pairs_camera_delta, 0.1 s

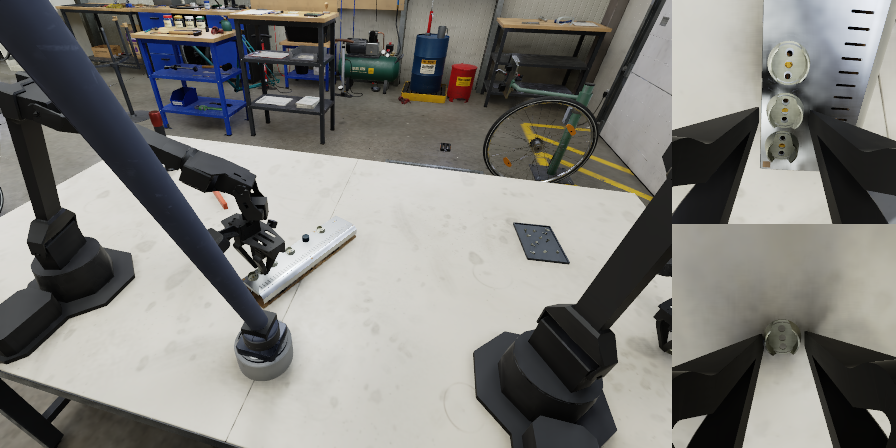R 625 223 638, -1 79 61, -97 13 -18, 26. L -164 94 733, 0 81 59, 77 38 -52, 31. Camera 571, 1 -80 -60

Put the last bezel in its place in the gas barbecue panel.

R: position x=+0 y=+0 z=+0 rotation rx=-0.1 ry=+0.1 rz=+0.0 grip=-3 | L: position x=+0 y=+0 z=+0 rotation rx=+0.1 ry=+0.0 rz=+0.0
